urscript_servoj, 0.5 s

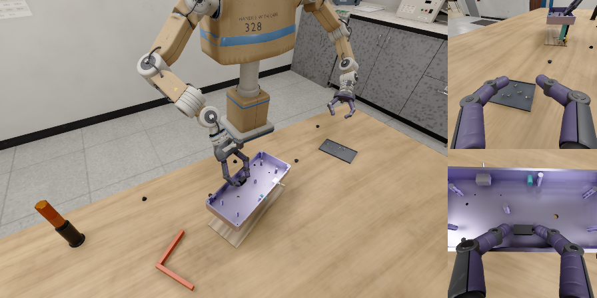R joints 33 52 -44 84 -40 -22 158, 510 -366 133, 58 20 -79, 32 -95 -1, 35, tips 0 -26 146, 0 25 146. L joints 16 52 -52 84 -10 26 127, 421 221 141, 54 -78 -31, -82 -57 0, 39, tips 0 28 146, 0 -27 147. Torso joints 606. Base. Camera 911 -650 717, -65 35 -68, 49 87 -2
servoj([0.5714, 0.9055, -0.7686, 1.4689, -0.6960, -0.3856, 2.7644]) # right
rq_move(185) # right
set_thumb([0.000, -0.026, 0.146]) # right
set_index([0.000, 0.025, 0.146]) # right
servoj([0.2734, 0.9005, -0.9161, 1.4649, -0.1723, 0.4468, 2.2139]) # left
rq_move(176) # left
set_thumb([0.000, 0.028, 0.146]) # left
set_index([0.000, -0.027, 0.147]) # left
set_torso([0.606])
set_base([0.000, 0.000, 0.0000])

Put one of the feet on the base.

servoj([0.6115, 0.9476, -0.7254, 1.5622, -0.8110, -0.4160, 2.8593]) # right
rq_move(179) # right
set_thumb([0.000, -0.027, 0.146]) # right
set_index([0.000, 0.026, 0.146]) # right
servoj([0.2731, 0.9001, -0.9160, 1.4641, -0.1717, 0.4478, 2.2136]) # left
rq_move(177) # left
set_index([0.000, -0.027, 0.146]) # left
